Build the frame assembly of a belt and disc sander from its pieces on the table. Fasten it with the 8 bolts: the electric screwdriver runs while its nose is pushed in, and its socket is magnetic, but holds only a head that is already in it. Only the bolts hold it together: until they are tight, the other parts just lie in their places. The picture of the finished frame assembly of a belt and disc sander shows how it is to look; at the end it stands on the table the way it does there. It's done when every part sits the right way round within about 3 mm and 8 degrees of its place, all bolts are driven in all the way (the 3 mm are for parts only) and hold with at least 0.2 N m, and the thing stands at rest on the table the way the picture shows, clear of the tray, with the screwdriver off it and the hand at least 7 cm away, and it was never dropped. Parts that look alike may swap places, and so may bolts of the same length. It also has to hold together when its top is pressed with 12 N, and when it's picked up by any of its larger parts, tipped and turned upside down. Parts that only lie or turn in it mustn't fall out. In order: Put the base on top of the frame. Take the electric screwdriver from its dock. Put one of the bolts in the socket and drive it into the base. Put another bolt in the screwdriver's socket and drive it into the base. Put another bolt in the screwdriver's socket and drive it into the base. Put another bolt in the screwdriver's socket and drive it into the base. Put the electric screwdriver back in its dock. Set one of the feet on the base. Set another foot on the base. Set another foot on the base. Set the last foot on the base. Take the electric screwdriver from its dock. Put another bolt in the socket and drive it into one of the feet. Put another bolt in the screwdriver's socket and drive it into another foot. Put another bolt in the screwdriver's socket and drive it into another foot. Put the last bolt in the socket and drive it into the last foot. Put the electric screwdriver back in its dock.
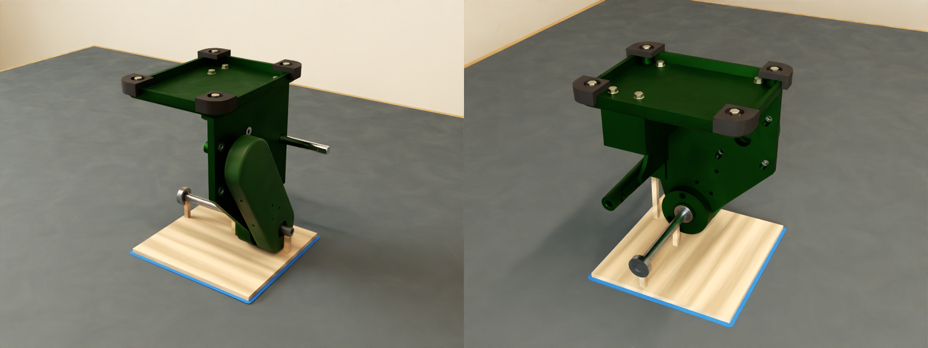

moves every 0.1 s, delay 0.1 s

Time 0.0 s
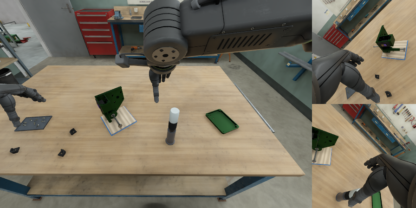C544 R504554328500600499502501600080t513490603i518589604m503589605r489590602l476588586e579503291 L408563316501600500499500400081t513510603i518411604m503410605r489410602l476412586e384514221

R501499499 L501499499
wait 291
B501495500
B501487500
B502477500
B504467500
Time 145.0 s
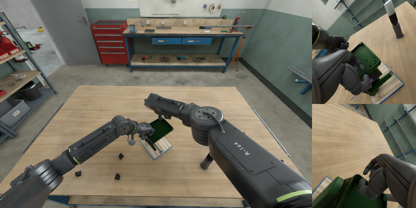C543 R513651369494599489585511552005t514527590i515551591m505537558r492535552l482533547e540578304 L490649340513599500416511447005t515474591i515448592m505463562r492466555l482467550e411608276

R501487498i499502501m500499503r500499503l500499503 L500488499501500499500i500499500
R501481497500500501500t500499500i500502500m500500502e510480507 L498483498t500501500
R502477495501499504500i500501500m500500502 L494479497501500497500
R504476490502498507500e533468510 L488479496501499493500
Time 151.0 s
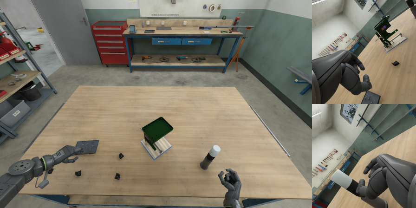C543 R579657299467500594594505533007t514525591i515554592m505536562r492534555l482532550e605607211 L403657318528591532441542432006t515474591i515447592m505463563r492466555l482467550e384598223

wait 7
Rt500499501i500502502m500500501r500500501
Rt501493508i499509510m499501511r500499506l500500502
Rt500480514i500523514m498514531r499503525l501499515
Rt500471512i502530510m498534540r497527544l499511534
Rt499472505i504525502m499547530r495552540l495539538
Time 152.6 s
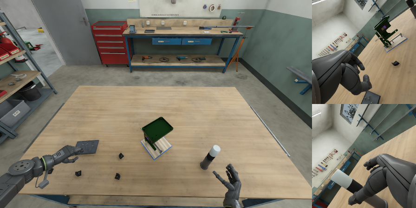C543 R579657299467500594594505533080t513491603i518587605m503587605r489584604l475584588e605607211 L403657318528591532441542432006t515474591i515447592m505463563r492466555l482467550e384598223

Rt500499500
hold
Rr500501500
hold
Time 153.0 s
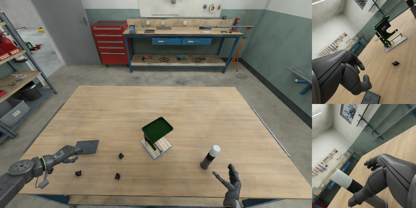C543 R579657299467500594594505533080t513489603i518589604m503590606r490590602l476588586e605607211 L403657318528591532441542432006t515474591i515447592m505463563r492466555l482467550e384598223

hold
R498500506
R495500515
R492500526500499500500
R489501536t500502501i500499501m500498500r500498500l500499501
R488501542t500501500i499500500m500499500r499500500l501500500
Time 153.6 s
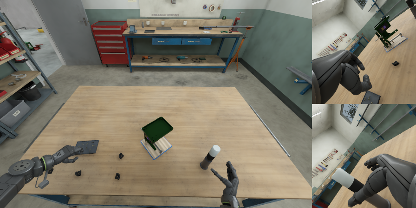C543 R577657305467499594594505533080t513489603i518589604m503590606r490590602l476588586e603611214 L403657318528591532441542432006t515474591i515447592m505463563r492466555l482467550e384598223

R486502546t500502501i500499501m500498500r500498500l500499501
R486502545t500501500r500499500
R486501541t500502501i500498501m500500499r500499500l499500500
R488500534t500504501i500496501m500496500r500496500l500497501
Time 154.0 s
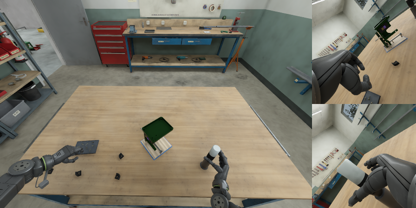C543 R573658320466499594594505534080t513491604i518587605m503588605r490588602l476587586e597618222 L403657318528591532441542432006t515474591i515447592m505463563r492466555l482467550e384598223

R491499525t500511503i500492502m500497500r500494500l501495503
R494499517499500500500t500523503i500487502m500494501r500494500
R496499510t501538500i499480502m500491501r500496500l501496502
R498499505t502536497i499481500m500490500r500497500l500501500
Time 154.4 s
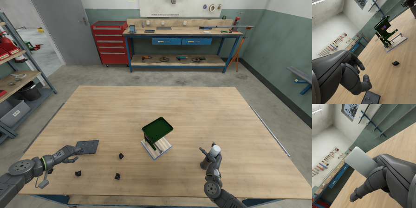C543 R570657328466500594594505534061t513507607i518577607m503583606r490582602l477583588e594620226 L403657318528591532441542432006t515474591i515447592m505463563r492466555l482467550e384598223

Rt502525495i500486499m500492500r500497500l499500500
Rt503530483i500473491m500474496r500493500l500501500
Rt501520488i500476492m500476497r500489500l501500500
Rt500510493i500486495l501499500
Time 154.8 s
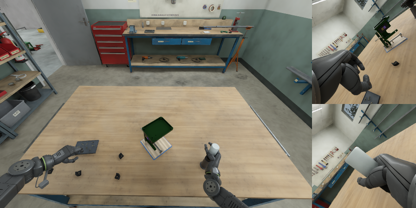C543 R569657329466501594594504534012t515538602i517556606m503570606r490578602l476584588e593620227 L403657318528591532441542432006t515474591i515447592m505463563r492466555l482467550e384599224

Rt498488504i500504501m500501501r500495500l501494503
Rt498471506i500517502m500514502r500499500l501491503
Rt498468506i500521502m500517502r500501500
Rt498470503l500494502
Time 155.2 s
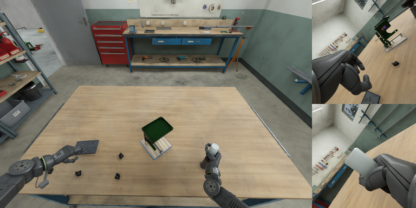C543 R569657329466501594594504534021t514527603i517558605m503562605r490570602l477578591e593620227 L403657318528591532441542432006t515474591i515447592m505463563r492466555l482467550e384598223

Rt499486501l500494501
Rt500496500l500494501
Rt500502500i500499500m500499500r500499500l500496501
Rt500506500i500495500m500495500r500495500l500501500
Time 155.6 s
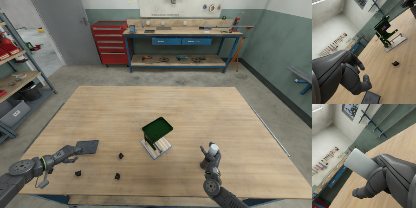C543 R570657329466501594594504534049t513507605i517570605m503570605r490570602l477571592e594620226 L403657318528591532441542432006t515474591i515447592m505463563r492466555l482467550e384598223

Rl500502500
Rt500505500i500495500m500495500r500495500
Rt500504500i500497500m500496500r500496500
Rt500504500
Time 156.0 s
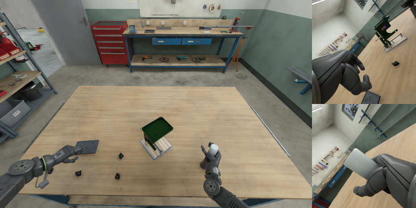C543 R569657329466501594594504534038t513513605i517564605m503564605r490564602l477574592e594620226 L403657318528591532441542432006t515474591i515447592m505463563r492466555l482467550e384598223

Rt501516497i500491499m500496499l500498500
Rt503530491i500483496m500492498
Rt503529490i500484496m500492498r500494500l500498501
Rt503527487i500486495m500492497l500497501
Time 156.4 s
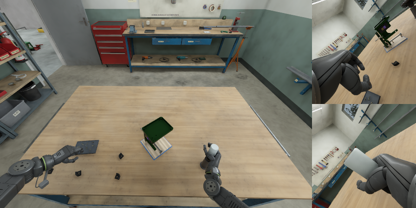C543 R569657329466501594594504534002t515537599i517549602m504556604r490562602l477573591e594620227 L403657318528591532441542432006t515474591i515447592m505463563r492466555l482467550e384598223

Rt502514492m500495498
Rt502516491i499486495m500490498r500496500l501497501
Rt502515492r500492500
Rt502516491i500485494m500493499r500492500
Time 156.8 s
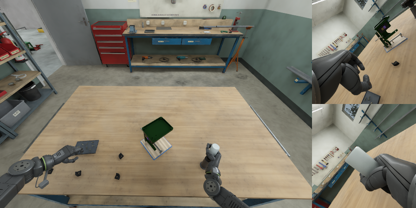C543 R570657329466501594594504534000t514543597i516548603m503547601r490555602l476573592e594620226 L402657318528591532441542432006t515474591i515447592m505463563r492466555l482467550e384598223

Rt503518489i501484493m500495499r500492500l501498500
Rt503519488i500483492m500496499r500495500
R497499500i496483493m500496499r500496500
Rt503520488r501494497l501497501
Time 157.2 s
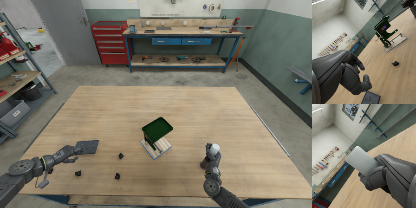C543 R569657329466501594594504534000t514543597i519546603m503542601r490547603l476573592e594620226 L402657318528591532441542432006t515474591i515447592m505463563r492466555l482467550e384598223

Rt504520487i497482492l501496501
Rt504522486i497482491m501497500r500496498
Rt504523485i497481491r499501501l501497501
Ri498480490r499503502l501498500
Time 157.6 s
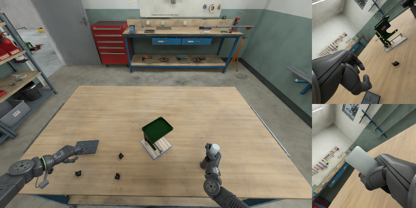C543 R569657329466501594594504534000t514543598i519546604m504540601r490543600l476572592e593620227 L402657318528591532441542432006t515474591i515447592m505463563r492466555l482467550e384598223

Rt505524484m500497499r500502501
Rr500499500
Rm500497498l501498500
Rt505525483i499479489l501497500
hold
Rt506525483l500497500
Rl500497501
Ri498478489
R498498500t506525482l501497500
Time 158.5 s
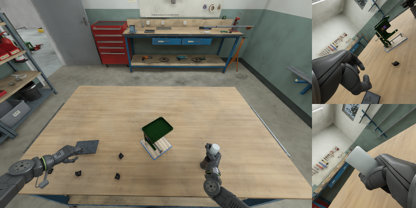C543 R569657329466501594594504534000t514543598i518546604m504539601r489544602l476569592e594620227 L403657318528591532441542432006t515474591i515447592m505463563r492466555l482467550e384598223

R497494500i498478488l501498500
R497487499
R498476499l501498500
R499466498
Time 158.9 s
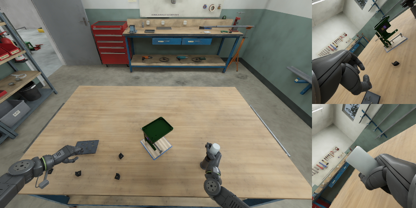C543 R569655329466501594594504534000t514543598i518546604m504539601r489544601l476568592e594620226 L402657318528591532441542431006t515474591i515447592m505463563r492466555l482467550e384598223

R500454499t506526481r500500501e517487493
R500446499i498478488l500498500
R500441501500501500500
R498439502501502500500r501497499
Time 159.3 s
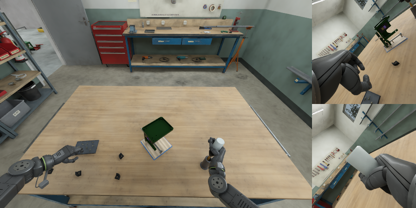C543 R569638329466501594594505533000t514543598i518546604m504539601r489545603l476566591e601615223 L403657318528591532441542432006t515474591i515447592m505463563r492466555l482467550e384598223

R495437504501504500500l501498500e510493505
R493436505501505499500i498477487
R492440505501505498500t506526480r500499500
R492448506501502498500
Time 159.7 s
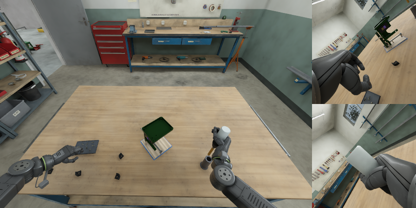C543 R567617331471500596596504529000t514543598i518546604m504539601r490543602l477565591e603613225 L403657318528591532441542432006t515474591i515447592m505463563r492466555l482467550e384598223

R494459506501496499500t507526480
R496470506501490499500
R498480505501484499500
R500487504501479499500
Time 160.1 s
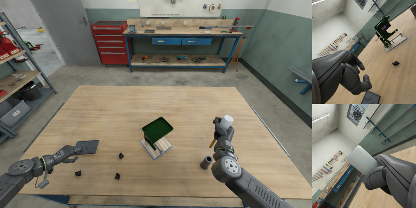C543 R565606334463499593593502537000t515543598i518546604m504539601r490544602l477564591e608609228 L403657318528591532441542432006t515474591i515447592m505463563r492466555l482467550e384598223

R501491503501476499500
R501493503500475499500
R500493504500476499500t507527479i498476486
R500493504500476499500l500499500
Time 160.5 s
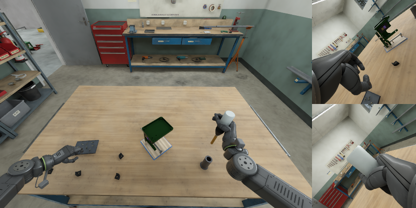C543 R564603335442499581581501558000t515543598i518546604m504539601r490544602l477564591e615600228 L403657318528591532441542432006t515474591i515447592m505463563r492466555l482467550e384598223

R499493505500476499500
R499493504500475499500
R499493504500476499500
R500494503499478498500
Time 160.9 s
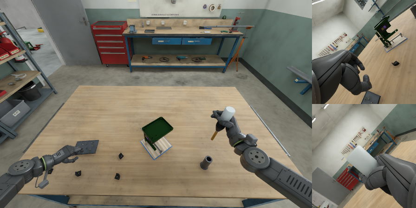C543 R563600336419498559559499581000t515543598i518546604m504539601r490544602l476564591e620592228 L403657318528591532441542432006t515474591i515447592m505463563r492466555l482467550e384598223

R501496503499482498500
R502498502499486498500e467545491
R503500501499492499500l500499501
Rt507527478
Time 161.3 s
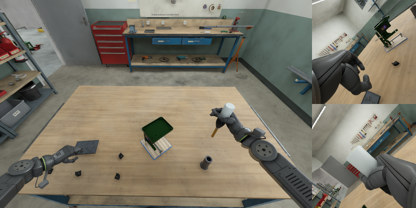C543 R563599337410499544544499590000t515543598i518546604m504539601r490544602l476564592e611605225 L402657318528591532441542431006t515474591i515447592m505463563r492466555l482467550e384598223

Ri498475485
Rl501500500
Rl501501500
Rr500500501
hold
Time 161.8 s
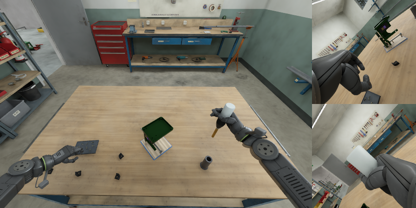C543 R563600337410499543543499590000t515543598i518546604m504539601r490544603l476565592e610606225 L403657318528591532441542432006t515474591i515447592m505463563r492466555l482467550e384598223

hold
Rr500498499
Rt508527478l500501500
hold
Rm500498499r500499500
Rl501499500
Rl501499500
Rr501500500
hold
hold
Rr500498499
hold
hold
Rr500499500
hold
Rt508528477
hold
hold
hold
Rl500499500
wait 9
Rt508528476
Rl501499500
hold
hold
Rl500499500
hold
hold
hold
hold
hold
hold
hold
Rl501499500
hold
hold
Rl500499500
hold
B500501500
B500508500
B500519500
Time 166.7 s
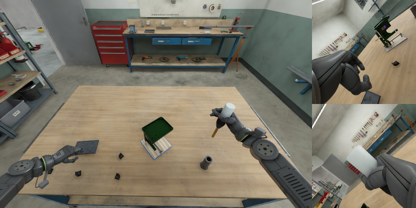C543 R563600337410499543543499590000t515543598i518546604m504539601r490544603l476564592e608606225 L402657318528591532441542432006t515474591i515447592m505463563r492466555l482467550e383598223

B500532500
B500542500
B500550501
B500556501
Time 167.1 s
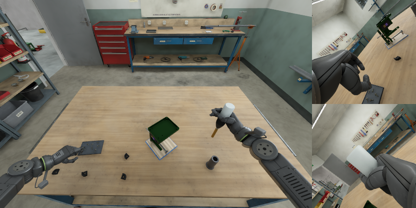C544 R555598338409499541541499591000t515543598i518546604m504539601r490544603l476564592e600605228 L394656317527591532442542431006t515474591i515447592m505463563r492466555l482467550e375597222

B500558500
B500556500
B500551500
B500544500
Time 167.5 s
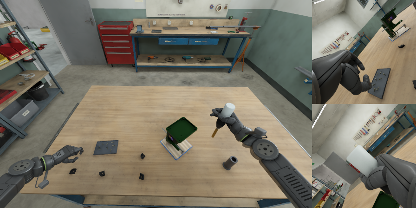C543 R557597341408500540540499592000t515543598i518546604m504539601r490544603l476564592e605604231 L397655317527591533443542429006t515474591i515447592m505463563r492466555l482467550e380596221

B500534500
B500522500
B500510500
hold
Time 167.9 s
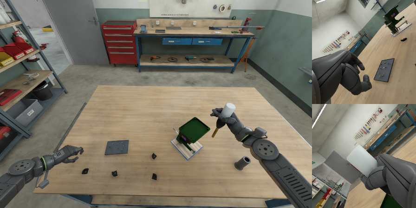C543 R562594335409500541541499591000t515543598i518546604m504539601r490544603l476564592e612601224 L403652312527591532442542430006t515474591i515447592m505463563r492466555l482467550e387593216

R505500498500499499500
hold
hold
hold
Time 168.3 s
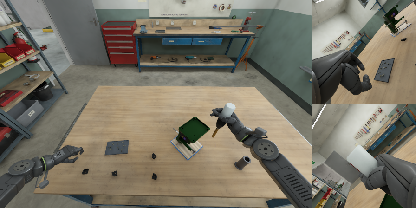C544 R562598337409500541541499591000t515543598i518546604m504539601r490544603l476564592e609605226 L401656317527591532441542431006t515474591i515447592m505463563r492466555l482467550e383597221

hold
hold
hold
hold
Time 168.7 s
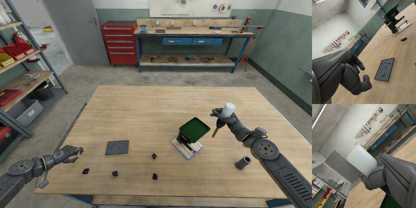C544 R562598337409500541541499591000t515543598i518546604m504539601r490544603l476564592e610605226 L402656317527591532441542431006t515474591i515447592m505463563r492466555l482467550e385597221

R500499499
hold
hold
hold
